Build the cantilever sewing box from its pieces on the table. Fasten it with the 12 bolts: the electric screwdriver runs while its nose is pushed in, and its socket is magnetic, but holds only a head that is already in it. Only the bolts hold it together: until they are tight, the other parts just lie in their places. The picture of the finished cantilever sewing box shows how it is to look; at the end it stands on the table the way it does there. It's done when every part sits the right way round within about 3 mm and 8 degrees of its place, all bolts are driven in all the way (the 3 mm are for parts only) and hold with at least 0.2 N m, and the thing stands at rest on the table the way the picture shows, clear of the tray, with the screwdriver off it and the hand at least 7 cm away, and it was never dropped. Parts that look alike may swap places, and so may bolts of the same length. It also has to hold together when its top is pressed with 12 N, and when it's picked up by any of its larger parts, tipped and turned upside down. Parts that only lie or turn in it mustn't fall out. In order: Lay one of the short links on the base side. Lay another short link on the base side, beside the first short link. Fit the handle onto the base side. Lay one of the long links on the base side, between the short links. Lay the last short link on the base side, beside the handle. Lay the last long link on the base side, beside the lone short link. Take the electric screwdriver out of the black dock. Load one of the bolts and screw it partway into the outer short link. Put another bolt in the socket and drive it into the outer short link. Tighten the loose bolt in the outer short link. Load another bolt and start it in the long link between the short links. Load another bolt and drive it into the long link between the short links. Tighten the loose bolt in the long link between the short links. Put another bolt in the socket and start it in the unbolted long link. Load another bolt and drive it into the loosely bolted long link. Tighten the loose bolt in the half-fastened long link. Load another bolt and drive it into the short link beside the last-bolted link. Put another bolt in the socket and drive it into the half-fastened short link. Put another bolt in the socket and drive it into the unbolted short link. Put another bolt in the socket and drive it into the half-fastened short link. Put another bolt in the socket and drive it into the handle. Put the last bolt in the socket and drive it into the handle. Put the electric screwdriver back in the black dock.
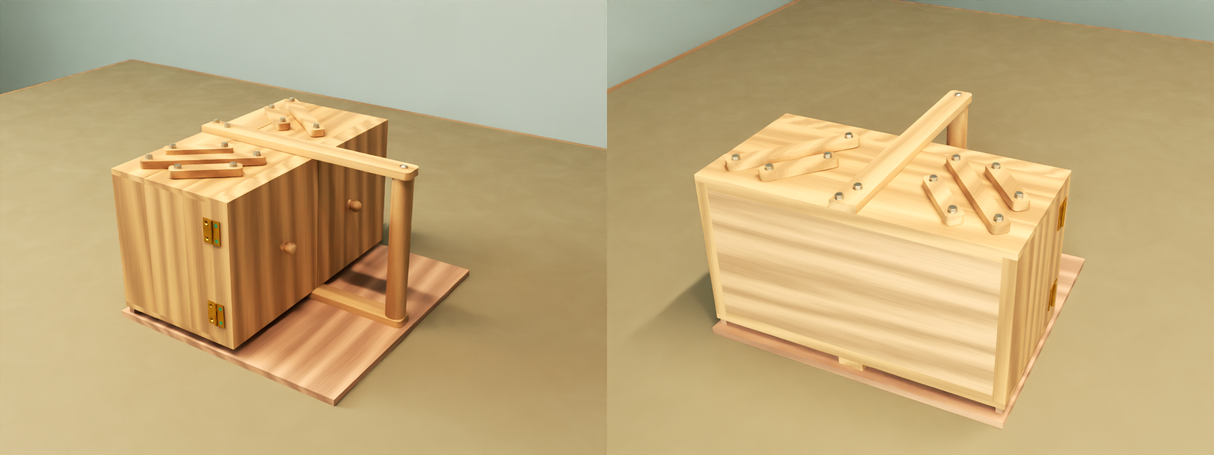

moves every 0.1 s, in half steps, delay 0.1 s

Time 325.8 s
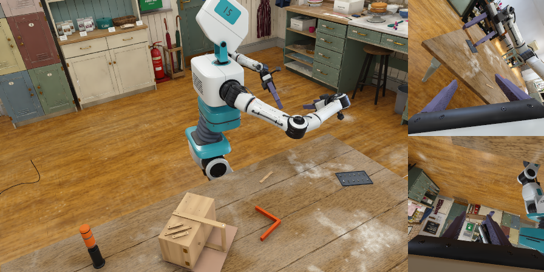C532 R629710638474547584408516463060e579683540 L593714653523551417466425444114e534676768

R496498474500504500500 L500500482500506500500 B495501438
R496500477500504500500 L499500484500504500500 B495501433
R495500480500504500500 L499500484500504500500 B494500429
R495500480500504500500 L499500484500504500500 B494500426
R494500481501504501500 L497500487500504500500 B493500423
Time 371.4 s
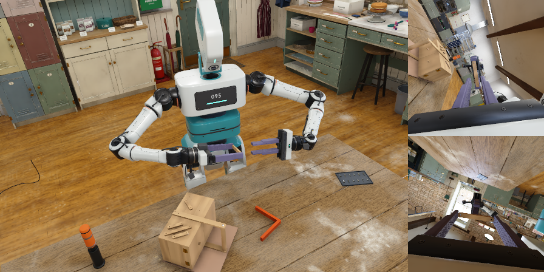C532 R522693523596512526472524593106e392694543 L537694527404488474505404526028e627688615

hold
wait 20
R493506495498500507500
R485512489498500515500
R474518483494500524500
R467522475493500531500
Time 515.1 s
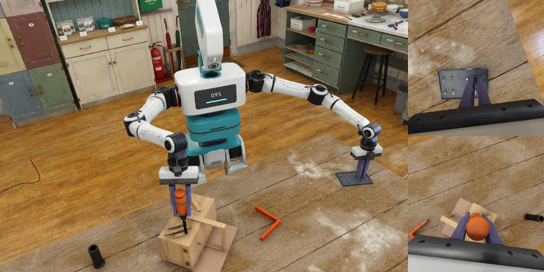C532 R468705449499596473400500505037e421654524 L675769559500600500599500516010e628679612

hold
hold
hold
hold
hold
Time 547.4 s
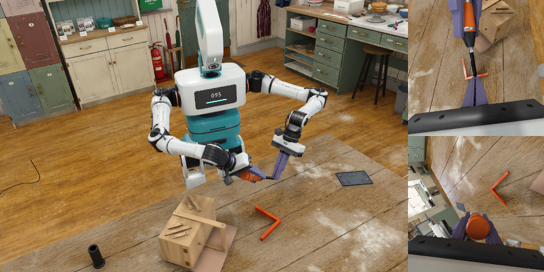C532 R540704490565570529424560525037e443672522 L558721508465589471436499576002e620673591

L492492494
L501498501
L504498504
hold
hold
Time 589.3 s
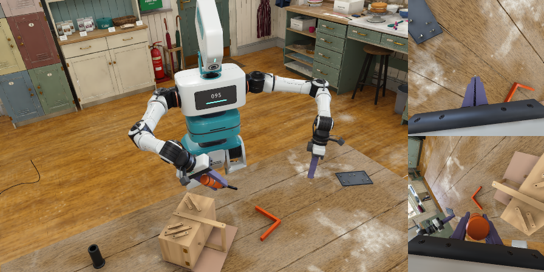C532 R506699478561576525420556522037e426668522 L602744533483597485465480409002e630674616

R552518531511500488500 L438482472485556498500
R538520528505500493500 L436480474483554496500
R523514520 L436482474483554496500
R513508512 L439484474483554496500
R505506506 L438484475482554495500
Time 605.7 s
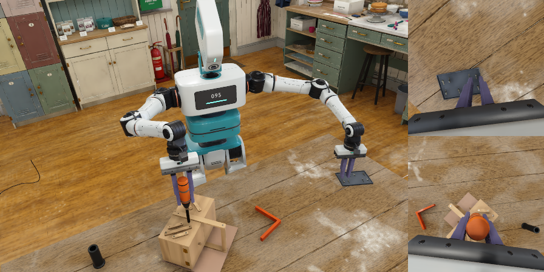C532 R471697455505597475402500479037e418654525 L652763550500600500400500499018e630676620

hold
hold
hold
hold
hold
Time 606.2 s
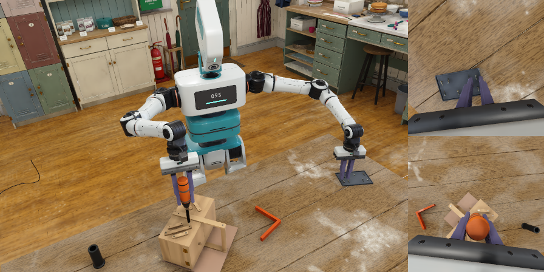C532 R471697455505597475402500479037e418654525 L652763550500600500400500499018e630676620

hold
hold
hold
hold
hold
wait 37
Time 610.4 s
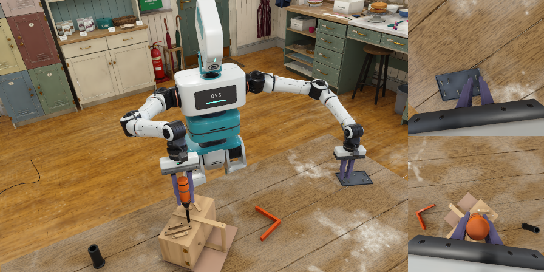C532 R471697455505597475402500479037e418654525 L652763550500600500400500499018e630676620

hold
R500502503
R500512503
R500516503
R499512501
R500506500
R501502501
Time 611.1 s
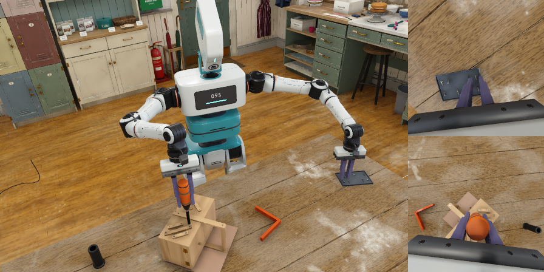C532 R471700456505597475402500479037e416656525 L652763550500600500400500499018e630676620

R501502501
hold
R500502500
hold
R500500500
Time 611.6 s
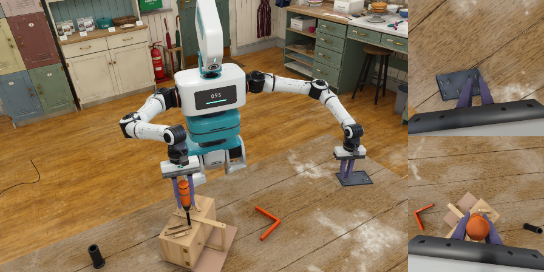C532 R471702456505597475402500479037e416656525 L652763550500600500400500499018e630676620

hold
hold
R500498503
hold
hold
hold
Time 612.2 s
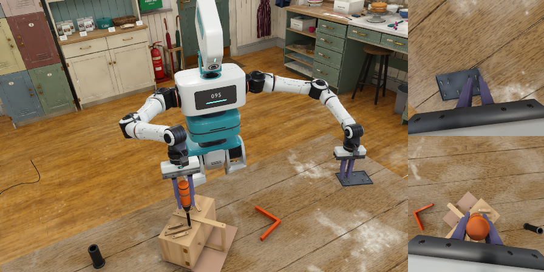C532 R471702456505597475402500479037e416656525 L652763550500600500400500499018e630676620

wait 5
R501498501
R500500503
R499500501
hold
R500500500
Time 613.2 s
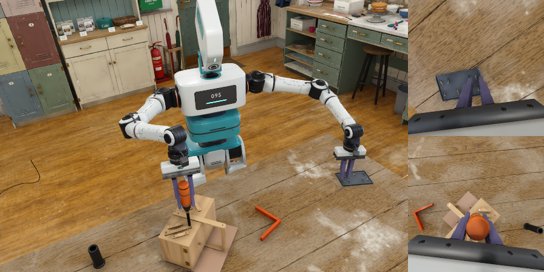C532 R471702456505597475402500479037e416657525 L652763550500600500400500499018e630676620

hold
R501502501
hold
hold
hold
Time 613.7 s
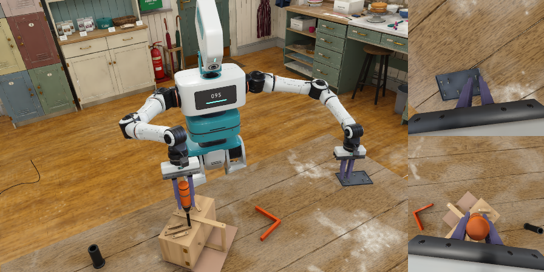C532 R471703456505597475402500479037e416657525 L652763550500600500400500499018e630676620

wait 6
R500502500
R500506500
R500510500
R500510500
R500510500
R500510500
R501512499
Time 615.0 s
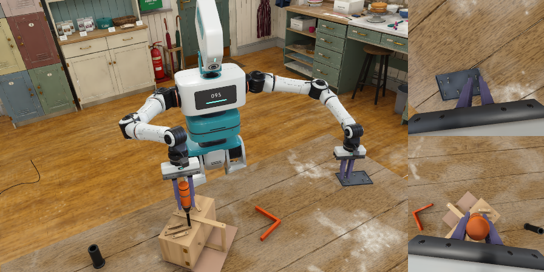C532 R471703456505597474402500479037e416657525 L652763550500600500400500499018e630676620

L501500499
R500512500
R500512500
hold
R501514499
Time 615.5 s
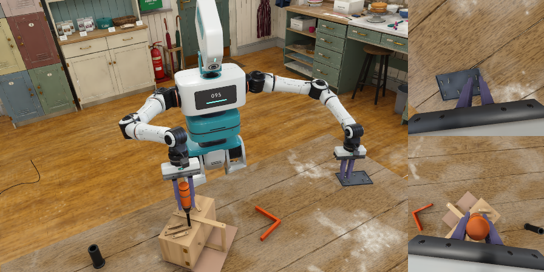C532 R471704456505596474402500479037e416658525 L652763550500600500400500499018e630676620

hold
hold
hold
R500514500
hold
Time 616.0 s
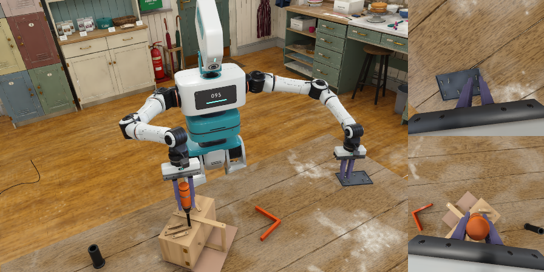C532 R471704456505597474402499479037e416658525 L652763550500600500400500499018e630676620

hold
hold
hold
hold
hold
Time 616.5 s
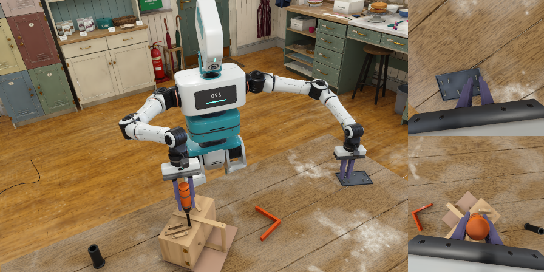C532 R471704456505596474402499479037e415658525 L652763550500600500400500499018e630676620

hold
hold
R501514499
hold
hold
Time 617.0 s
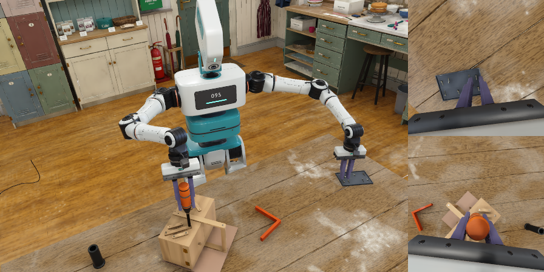C532 R471704456505597474402499479037e416658525 L652763550500600500400500499018e630676620

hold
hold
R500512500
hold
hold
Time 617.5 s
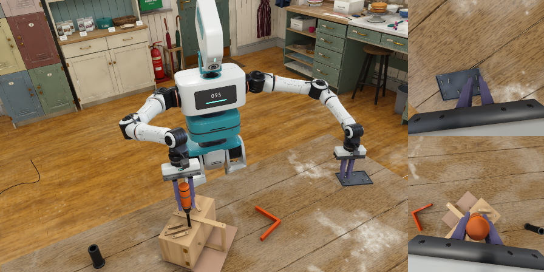C532 R471705456505596474402499479037e415658525 L652763550500600500400500499018e630676620

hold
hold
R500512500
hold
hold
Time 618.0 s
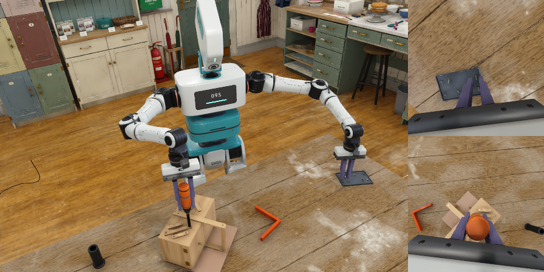C532 R471705456505596474402500479037e415658525 L652763550500600500400500499018e630676620

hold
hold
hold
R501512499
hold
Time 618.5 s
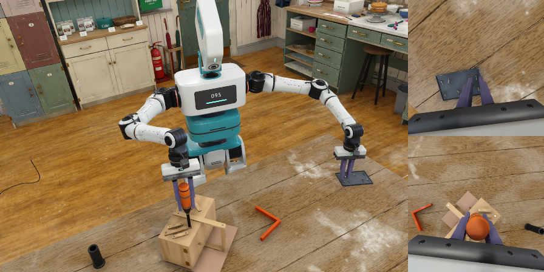C532 R471705456505596474402500479037e415658525 L652763550500600500400500499018e630676620

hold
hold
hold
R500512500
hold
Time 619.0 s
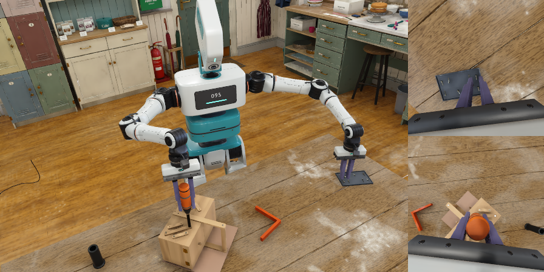C532 R471705456505597474402499479037e415658525 L652763550500600500400500499018e630676620

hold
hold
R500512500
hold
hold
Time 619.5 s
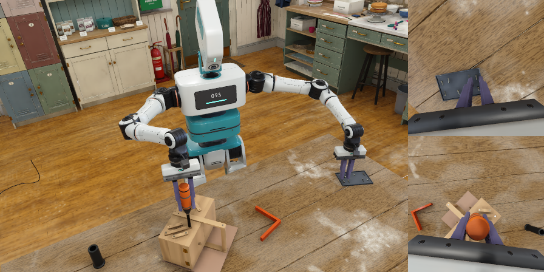C532 R471705456505596474402500479037e415658525 L652763550500600500400500499018e630676620

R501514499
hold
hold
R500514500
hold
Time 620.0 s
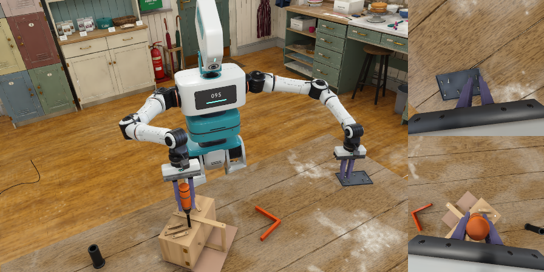C532 R471705456505597474402499479037e415658525 L652763550500600500400500499018e630676620

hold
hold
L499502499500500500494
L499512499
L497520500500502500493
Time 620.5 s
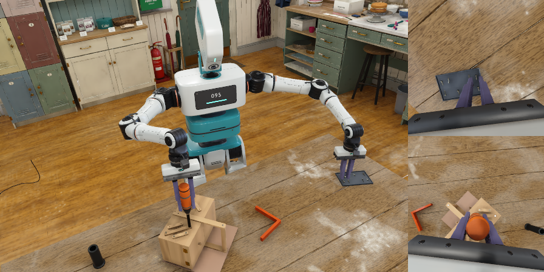C532 R471705456505596474402499479037e415658525 L652764550500600499400500499018e630676620

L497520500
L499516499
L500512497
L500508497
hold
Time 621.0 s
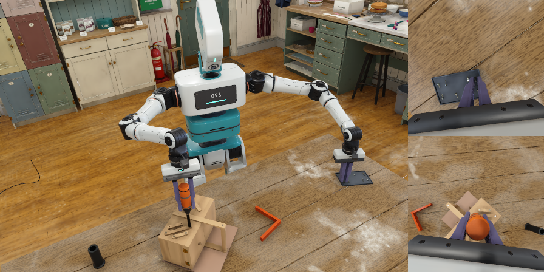C532 R471705456505596474402499479037e415658525 L652768550500600499400500499011e630677619

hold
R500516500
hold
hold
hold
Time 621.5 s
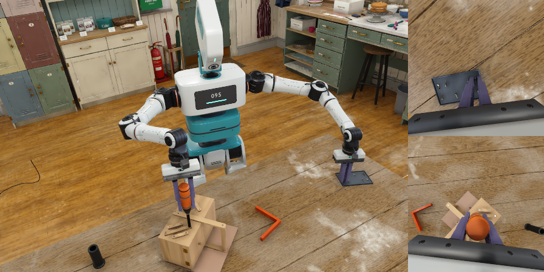C532 R471705456505596474402499479037e415658525 L652768550500600499400500499011e630677619

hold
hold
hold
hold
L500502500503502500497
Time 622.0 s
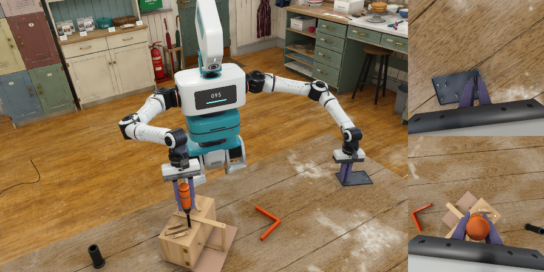C532 R471705456505596474402499479037e415658525 L652768550500600499400500500011e630677619

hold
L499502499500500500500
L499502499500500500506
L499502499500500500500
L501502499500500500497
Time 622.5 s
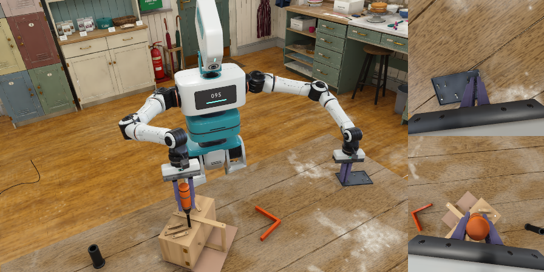C532 R471705456505596474402500479037e415658525 L652768550500600500400500500007e630677619

hold
hold
L501502499500500500506
L500502500500500500506
hold
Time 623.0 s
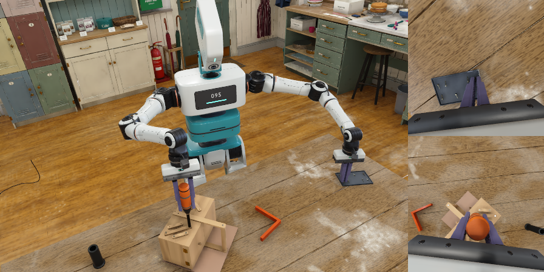C532 R471705456505596474402500479037e415658525 L652768550500600500400500500006e630677619

hold
hold
hold
hold
hold
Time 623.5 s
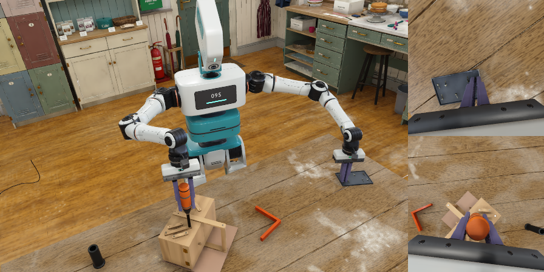C532 R471705456505596474402500479037e415658525 L652768550500600500400500500006e630677619

hold
hold
hold
L500502497
hold
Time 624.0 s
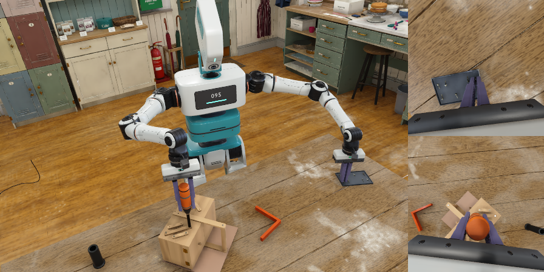C532 R471705456505596474402500479037e415658525 L652768550500600500400500500006e630677619

hold
hold
L501496499
L509486498
L523482496
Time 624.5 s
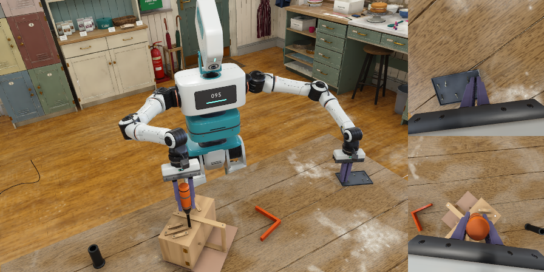C532 R471705456505596474402499479037e415658525 L652767550500600500400500500006e630677619

L543490497
L551500497
L544506498
R501514499 L529512496
L513516497
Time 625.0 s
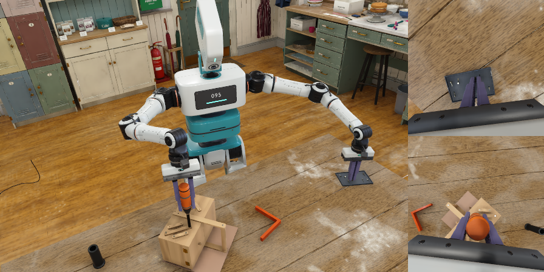C532 R471705456505596474402499479037e415658525 L663766550499600500400499500006e629679614

L503514497501500499514
R500514500 L500506500501500499505
L500502500
hold
L500498500
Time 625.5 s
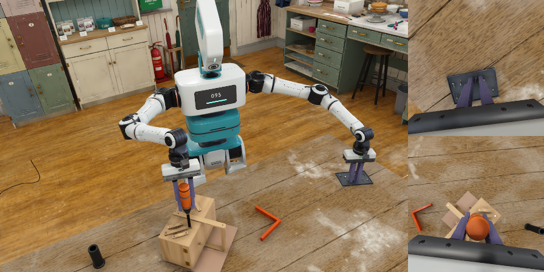C532 R471705456505596474402499479037e415658525 L664768550500600500400500500011e628679613

L501488501
L501482504500500500506
L500484506
L500492506
hold
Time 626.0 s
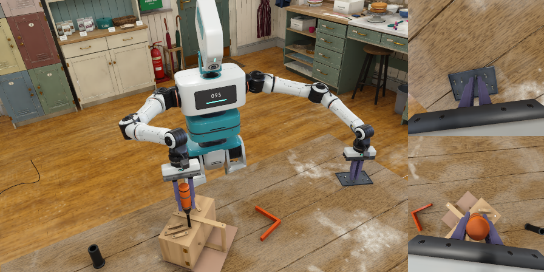C532 R471705456505596474402499479037e415658525 L664765551500600500400500500011e629678615

hold
hold
hold
hold
hold
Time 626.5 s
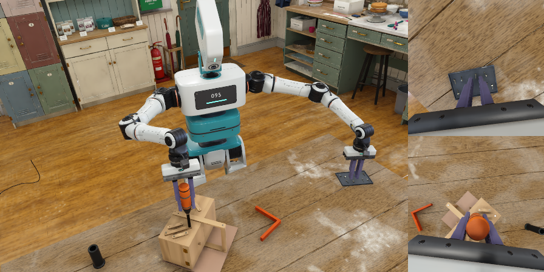C532 R471705456505596474402499479037e415658525 L664765551500600500400500500017e629678615

hold
hold
hold
hold
hold
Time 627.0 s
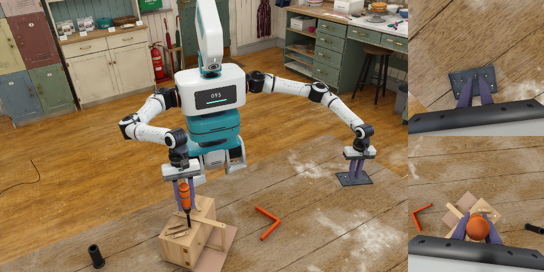C532 R471705456505596474402499479037e415658525 L664765551500600500400500500017e629678615

hold
hold
hold
hold
hold
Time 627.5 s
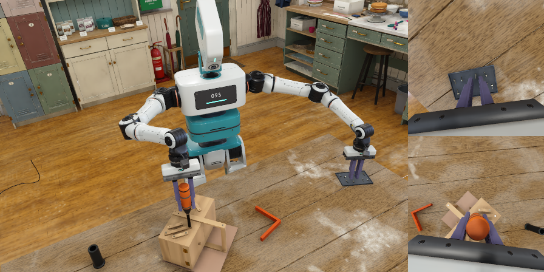C532 R471705456505596474402499479037e415658525 L664765551500600500400500500017e629678615

hold
hold
hold
hold
hold
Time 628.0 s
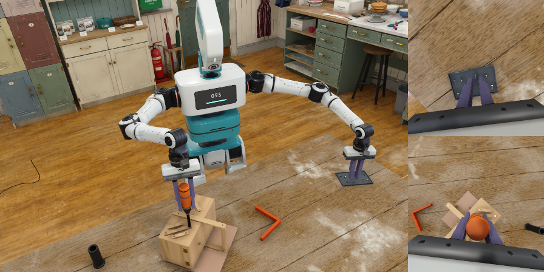C532 R471705456505596474402499479037e415658525 L664765551500600500400500500017e629678615

hold
hold
hold
hold
hold
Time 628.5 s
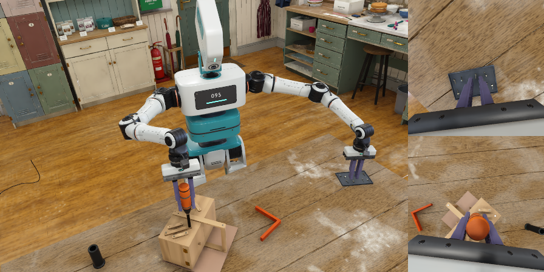C532 R471705456505596474402499479037e415658525 L664765551500600500400500500017e629678615

hold
hold
hold
hold
hold
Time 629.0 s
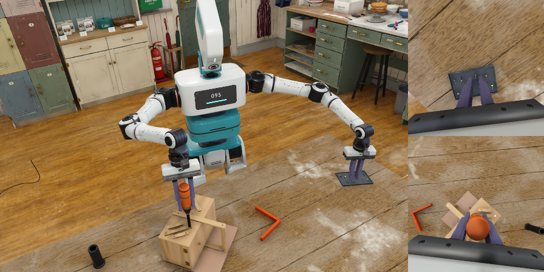C532 R471705456505596474402499479037e415658525 L664765551500600500400500500017e629678615

hold
hold
hold
hold
hold
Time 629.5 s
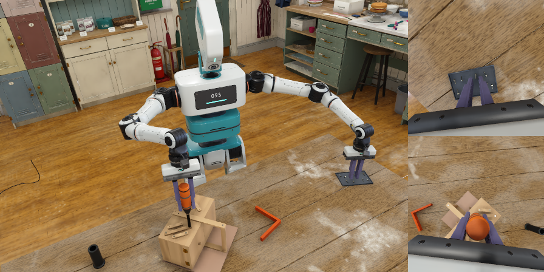C532 R471705456505596474402499479037e415658525 L664765551500600500400500500017e629678615

hold
hold
hold
hold
hold
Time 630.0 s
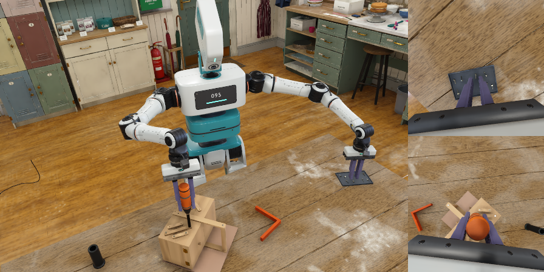C532 R471705456505596474402499479037e415658525 L664765551500600500400500500017e629678615

hold
hold
hold
hold
L500500497500500500496
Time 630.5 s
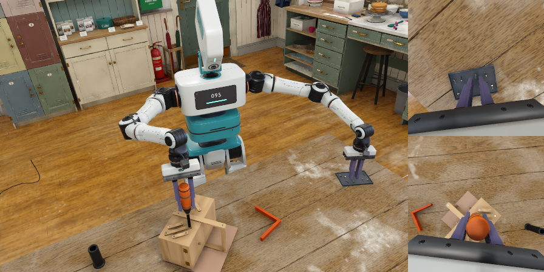C532 R471705456505596474402499479037e415658525 L664765551500600500400500500017e629678615

L500504497500502500500
L499508499500506500500
L500512500500508500496
L500512500500508500500
L500512497
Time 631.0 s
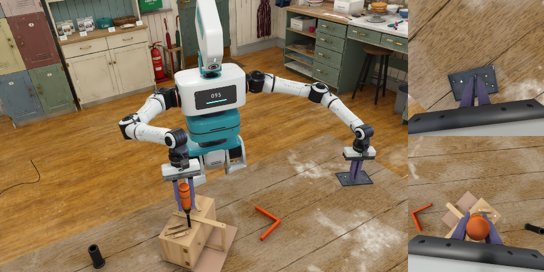C532 R471705456505596474402499479037e415658525 L664766551500600500400500505009e629678615

L500510497500502500500
L501510499500502500500
L501510499
L499508499
L499508499
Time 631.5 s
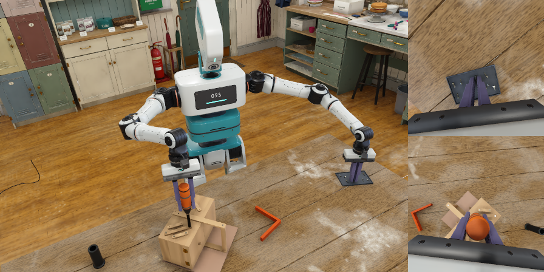C532 R471705456505596474402499479037e415658525 L664769551500600500400500507009e629679614

hold
L501502499
hold
hold
hold
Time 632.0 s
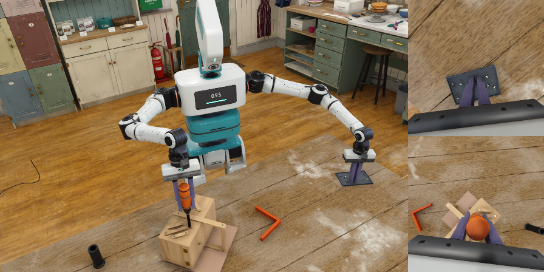C532 R471705456505596474402499479037e415658525 L664769551500600500400500507009e629679614

hold
hold
hold
R500516500
hold
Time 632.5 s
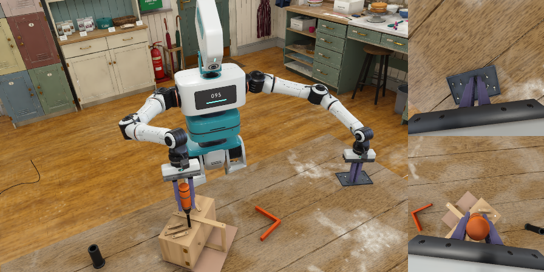C532 R471705456505596474402500479037e415658525 L664769551500600500400500507009e629679614

hold
hold
hold
hold
hold
